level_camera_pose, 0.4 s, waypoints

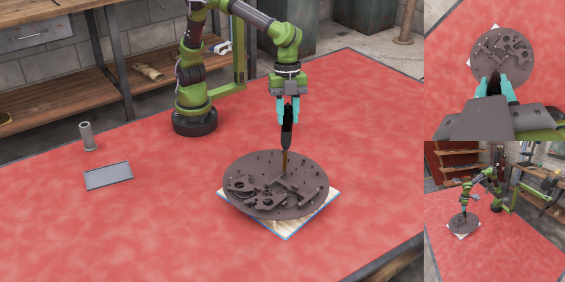R 164 671 1003, 1 97 -24, -100 0 -5, 28. Camera 917, -4 59 81, 100 6 0
R541668501501597476400500495028

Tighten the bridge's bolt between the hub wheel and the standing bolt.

R541669501501597476400500495000
